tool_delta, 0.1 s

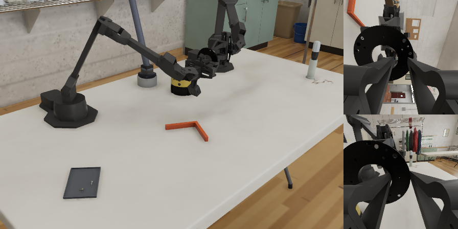R 191 504 1487, 72 1 70, 70 -1 -72, 31. L 185 472 1539, -70 -1 -71, 0 -100 2, 24. Camera 703, 1 45 89, 100 -2 0

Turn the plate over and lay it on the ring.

R500500500500500500496 L497499504500500500500
